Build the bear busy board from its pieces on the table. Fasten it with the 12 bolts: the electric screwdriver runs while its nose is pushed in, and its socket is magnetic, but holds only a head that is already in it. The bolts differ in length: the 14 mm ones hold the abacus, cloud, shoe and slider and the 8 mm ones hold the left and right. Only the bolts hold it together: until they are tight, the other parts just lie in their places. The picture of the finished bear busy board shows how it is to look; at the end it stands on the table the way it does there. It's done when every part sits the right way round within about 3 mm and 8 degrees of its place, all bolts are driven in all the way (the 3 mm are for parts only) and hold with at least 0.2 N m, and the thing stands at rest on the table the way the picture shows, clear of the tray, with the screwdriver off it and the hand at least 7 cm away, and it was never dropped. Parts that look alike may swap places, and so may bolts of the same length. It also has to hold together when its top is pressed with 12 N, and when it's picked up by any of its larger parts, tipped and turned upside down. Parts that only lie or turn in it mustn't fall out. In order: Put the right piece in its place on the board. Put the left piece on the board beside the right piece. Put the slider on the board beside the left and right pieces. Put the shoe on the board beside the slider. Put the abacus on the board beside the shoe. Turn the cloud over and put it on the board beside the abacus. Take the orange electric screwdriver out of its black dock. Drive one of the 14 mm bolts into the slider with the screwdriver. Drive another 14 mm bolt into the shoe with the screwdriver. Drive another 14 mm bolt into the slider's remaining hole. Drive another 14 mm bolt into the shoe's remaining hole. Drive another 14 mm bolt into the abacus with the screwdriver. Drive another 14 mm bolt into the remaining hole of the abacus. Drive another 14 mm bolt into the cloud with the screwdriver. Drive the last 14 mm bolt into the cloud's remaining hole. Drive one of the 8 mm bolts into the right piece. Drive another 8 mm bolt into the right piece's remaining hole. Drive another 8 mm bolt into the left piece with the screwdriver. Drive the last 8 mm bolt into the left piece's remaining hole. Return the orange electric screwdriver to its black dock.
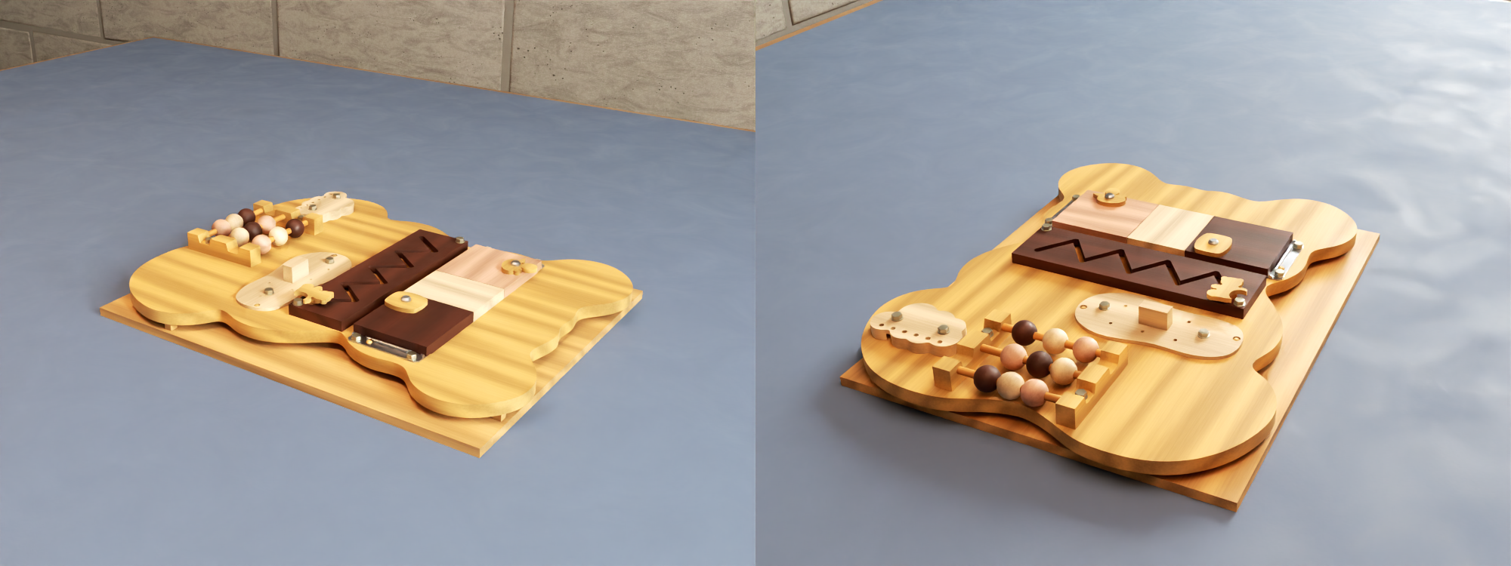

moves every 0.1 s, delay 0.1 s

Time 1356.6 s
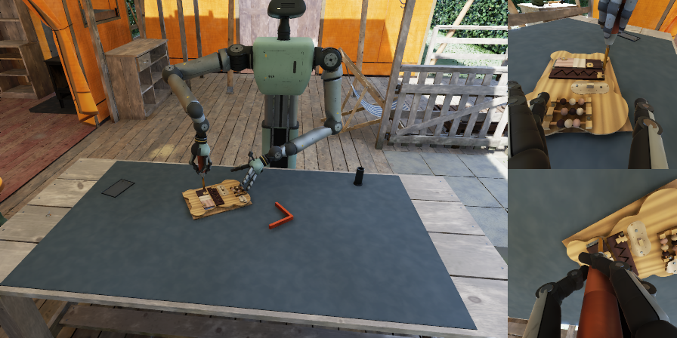C531 R431709600490599486599510499024t500489642i523490642m500531647r477497644e398606663 L478723607414542470467500594126t500576645i523398630m500426647r477398629e608676659

R501503502
hold
R501503502
Rr500499500
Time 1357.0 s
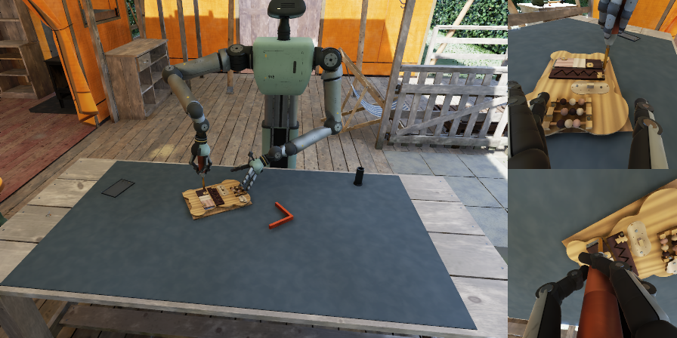C531 R431709600490599486599510498024t500489642i523490642m500531647r477497644e398606663 L478723607414542470467500594126t500576645i523398630m500426647r477398629e608676659

R501504502
hold
Rr500498499
hold
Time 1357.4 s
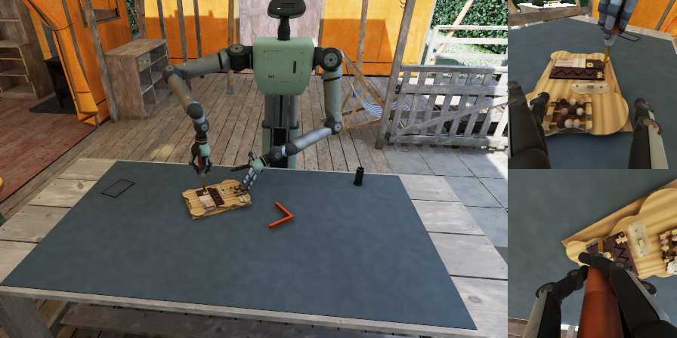C531 R432709600490598486599510499024t500489642i523490642m500531647r477497645e398606662 L478723607414542470467500594126t500576645i523398630m500426647r477398629e608676659

hold
R501504502
hold
hold
